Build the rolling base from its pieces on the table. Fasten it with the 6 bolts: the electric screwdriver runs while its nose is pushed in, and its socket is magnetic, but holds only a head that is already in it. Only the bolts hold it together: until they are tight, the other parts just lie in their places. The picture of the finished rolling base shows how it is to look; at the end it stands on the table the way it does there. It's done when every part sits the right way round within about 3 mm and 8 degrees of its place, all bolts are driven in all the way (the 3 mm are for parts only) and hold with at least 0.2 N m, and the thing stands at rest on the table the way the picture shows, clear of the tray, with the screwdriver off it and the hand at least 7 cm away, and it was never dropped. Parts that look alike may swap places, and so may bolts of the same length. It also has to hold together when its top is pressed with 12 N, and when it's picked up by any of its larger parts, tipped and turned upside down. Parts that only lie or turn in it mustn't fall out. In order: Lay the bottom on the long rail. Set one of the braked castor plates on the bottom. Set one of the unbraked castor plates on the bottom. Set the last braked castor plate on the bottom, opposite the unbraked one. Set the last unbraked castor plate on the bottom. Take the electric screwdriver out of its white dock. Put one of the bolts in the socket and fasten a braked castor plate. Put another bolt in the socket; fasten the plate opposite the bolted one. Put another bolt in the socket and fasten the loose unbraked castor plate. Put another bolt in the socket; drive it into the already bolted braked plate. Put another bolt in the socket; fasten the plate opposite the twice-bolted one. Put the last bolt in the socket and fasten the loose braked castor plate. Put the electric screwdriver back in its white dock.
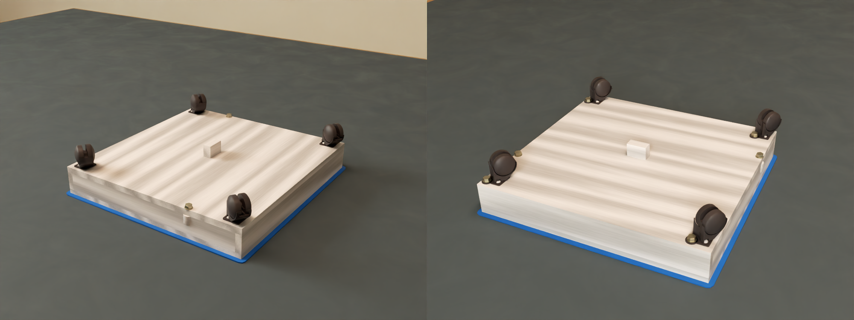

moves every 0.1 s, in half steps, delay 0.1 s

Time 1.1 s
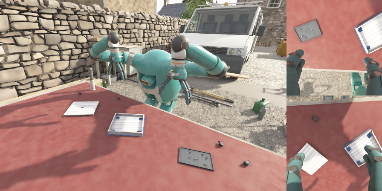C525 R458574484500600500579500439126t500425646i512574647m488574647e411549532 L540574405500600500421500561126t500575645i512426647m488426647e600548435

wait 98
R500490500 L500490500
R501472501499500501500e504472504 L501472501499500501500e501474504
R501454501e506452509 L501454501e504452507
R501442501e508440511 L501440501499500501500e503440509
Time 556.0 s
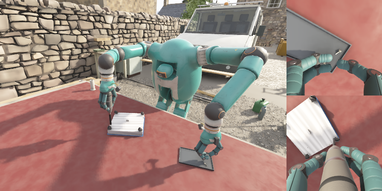C525 R458596417498600499449498414024t500479645i512521646m488520646e461542492 L578632368508600495598493519008t500513629i512488631m488488631e621528406

R500510500
R500506500
R500504500
R500502500
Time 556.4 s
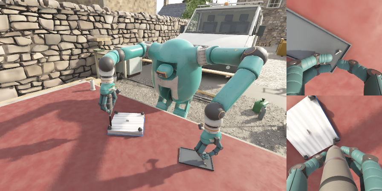C525 R458599417498600499449498414024t500479645i512521646m488520646e461543492 L578632368508600495598493519008t500513629i512488631m488488631e621528406

R500502500
hold
R501500501
R501500501
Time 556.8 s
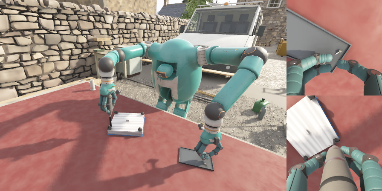C525 R458599417498600499449498414024t500479645i512521646m488520646e461543492 L578632368508600495598493519008t500513629i512488631m488488631e621528406

hold
R500500500
R499500501
R499500501
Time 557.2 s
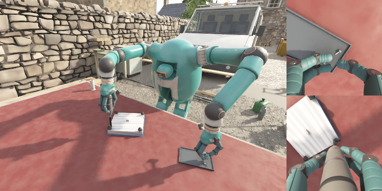C525 R458600417498600499449498414024t500479645i512521646m488520646e460544493 L578632368508600495598493519008t500513629i512488631m488488631e621528406

hold
R500500500
hold
R501500499m500487495
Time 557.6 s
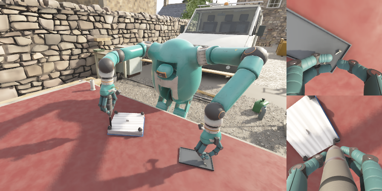C525 R458600417498600499449498414024t500479645i512521646m488520646e460544493 L578632368508600495598493519008t500513629i512488631m488488631e621528406

R501500499
R501500499
hold
R503500500
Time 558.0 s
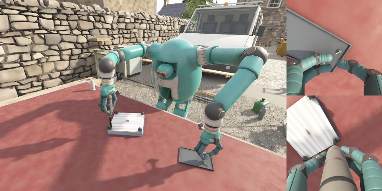C525 R458600417498600499449498414024t500479645i512521646m488520646e461544492 L578632368508600495598493519008t500513629i512488631m488488631e621528406

R501500501
hold
R497498500
hold
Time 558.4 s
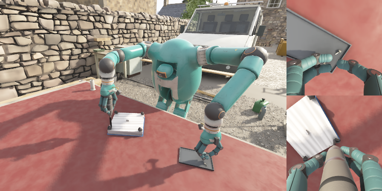C525 R458600417498600499449498414024t500479645i512521646m488520646e461544492 L578632368508600495598493519008t500513629i512488631m488488631e621528406

R499500499
R500498497
R501498496
R503498497500500500500
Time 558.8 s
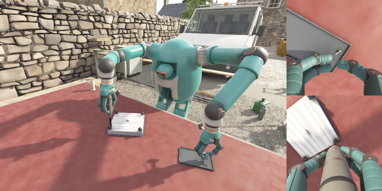C525 R458600416498600499449498414024t500479645i512521646m488520646e461544492 L578632368508600495598493519008t500513629i512488631m488488631e621528406

hold
R501500501
hold
R500498503
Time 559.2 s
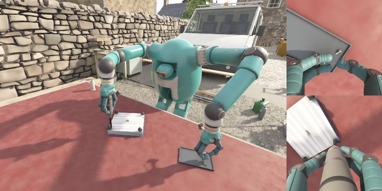C525 R458600416498600499449498414024t500479645i512521646m488520646e461544492 L578632368508600495598493519008t500513629i512488631m488488631e621528406

hold
R499500501
hold
hold
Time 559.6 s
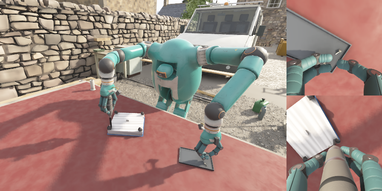C525 R458600416498600498449498414024t500479645i512521646m488520646e461544492 L578632368508600495598493519008t500513629i512488631m488488631e621528406

hold
hold
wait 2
R500498500
hold
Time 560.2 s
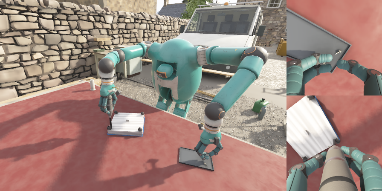C525 R458600416498600498449498414024t500479645i512521646m488520646e461544492 L578632368508600495598493519008t500513629i512488631m488488631e621528406

hold
hold
hold
hold
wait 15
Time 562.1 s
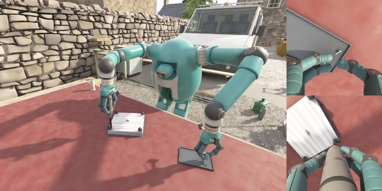C525 R458600416498600499449498414024t500479645i512521646m488520646e461544492 L578632368508600495598493519008t500513629i512488631m488488631e621528406

hold
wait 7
R500500500
R499504501
R499506501
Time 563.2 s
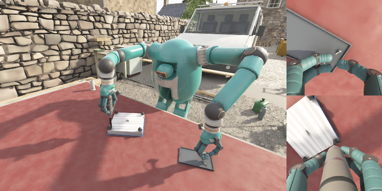C525 R458600416498600498449498414024t500479645i512521646m488520646e461544492 L578632368508600495598493519008t500513629i512488631m488488631e621528406

R500508503
R501510501
hold
R500508503
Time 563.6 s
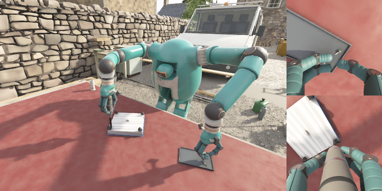C525 R458601416498600498449498414024t500479645i512521646m488520646e461544492 L578632369508600495598493519008t500513629i512488631m488488631e621528406

hold
R497508503
hold
R499510501
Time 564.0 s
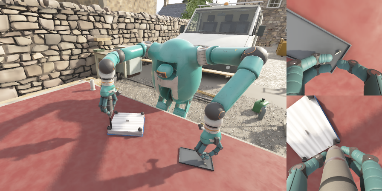C525 R458601416498600498449497414024t500479645i512521646m488519646e461545492 L578632369508600495598493519008t500513629i512488631m488488631e621528406

hold
R500508500
hold
R500508503
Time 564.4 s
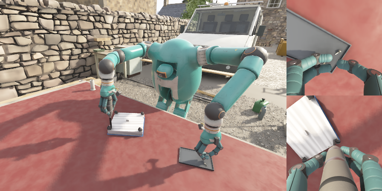C525 R458601416498600498449498414024t500479645i512521646m488519646e461545492 L578632369508600495598493519008t500513629i512488631m488488631e621528406

hold
hold
R499510501
hold
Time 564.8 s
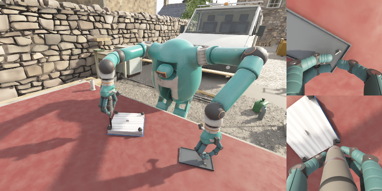C525 R458601416498600498449497414024t500479645i512521646m488519646e461545492 L578632369508600495598493519008t500513629i512488631m488488631e621528406

hold
hold
hold
R499510501
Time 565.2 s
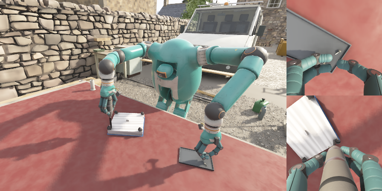C525 R458602416498600498449498414024t500479645i512521646m488519646e461545492 L578632369508600495598493519008t500513629i512488631m488488631e621528406

hold
hold
hold
hold
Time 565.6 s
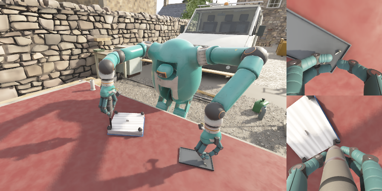C525 R458602416498600498449498414024t500479645i512521646m488519646e461545492 L578632369508600495598493519008t500513629i512488631m488488631e621528406

R500510503
hold
hold
R499510501
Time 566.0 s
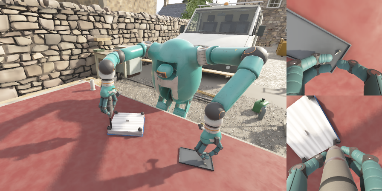C525 R458602416498600498449497414024t500479645i512521646m488519646e461545492 L578632369508600495598493519008t500513629i512488631m488488631e621528406

hold
hold
hold
hold
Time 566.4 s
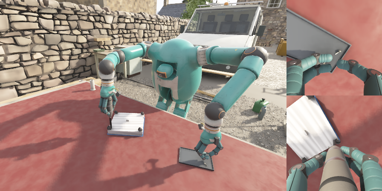C525 R458602416498600498449498414024t500479645i512521646m488519646e461545492 L578632369508600495598493519008t500513629i512488631m488488631e621528406

hold
R499510501
hold
hold
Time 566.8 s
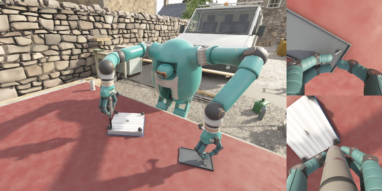C525 R458602416498600498449498414024t500479645i512521646m488519646e461545492 L578632369508600495598493519008t500513629i512488631m488488631e621528406

R500510503
hold
hold
R499510501
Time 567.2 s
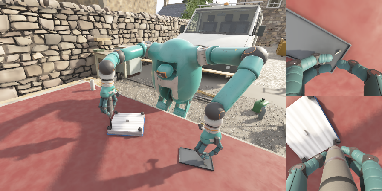C525 R458602416498600498449497414024t500479645i512521646m488519646e461545492 L578632368508600495598493519008t500513629i512488631m488488631e621528406

hold
hold
R499510501
hold
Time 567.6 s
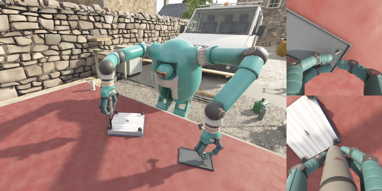C525 R458602416498600498449498414024t500479645i512521646m488519646e461545492 L578632369508600495598493519008t500513629i512488631m488488631e621528406

hold
R500510503
hold
hold
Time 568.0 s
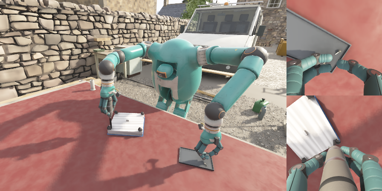C525 R458602416498600498449497414024t500479645i512521646m488520646e461545492 L578632369508600495598493519008t500513629i512488631m488488631e621528406

R499512501i500480492
hold
R499510501
hold
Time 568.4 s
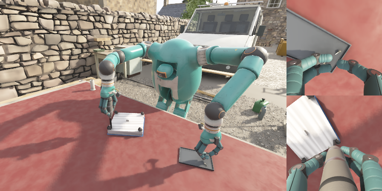C525 R458603416498600498449497414024t500479645i512521646m488520646e461545492 L578632369508600495598493519008t500513629i512488631m488488631e621528406

hold
hold
hold
hold
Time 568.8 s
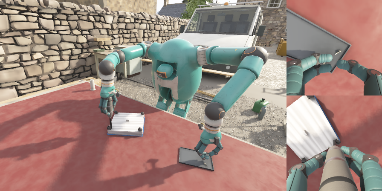C525 R458603416498600498449498414024t500479645i512521646m488520646e461545492 L578632369508600495598493519008t500513629i512488631m488488631e621528406

hold
hold
hold
R499508501503502500500
